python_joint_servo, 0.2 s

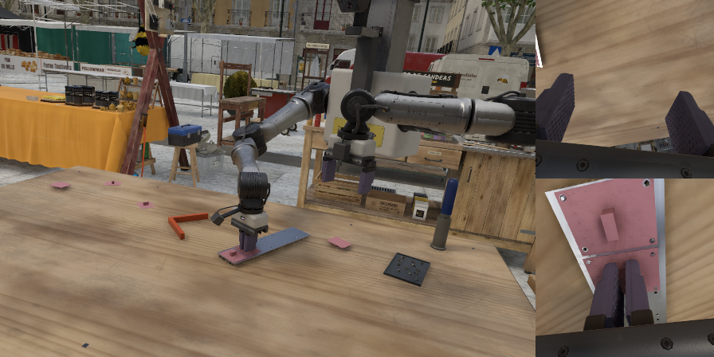R joints 66 3 -84 60 -113 82 55, 581 37 27, 0 1 -100, 5 -100 -1, 7. L joints 99 54 -95 108 95 -90 57, 501 270 266, 1 0 -100, -5 100 0, 88. Torso joints 306. Base. Camera 1205 756 501, -66 -70 -28, -74 66 9
right.servo_j([1.153, 0.046, -1.461, 1.049, -1.976, 1.437, 0.960])
right.gripper.move(0.007)
left.servo_j([1.719, 0.935, -1.666, 1.890, 1.658, -1.562, 0.998])
left.gripper.move(0.088)
torso.move(0.306)
base.move(0.000, 0.000, 0.000)

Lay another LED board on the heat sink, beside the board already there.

right.servo_j([1.150, 0.044, -1.462, 1.044, -1.978, 1.433, 0.959])
right.gripper.move(0.000)
left.servo_j([1.719, 0.935, -1.667, 1.892, 1.658, -1.562, 0.998])
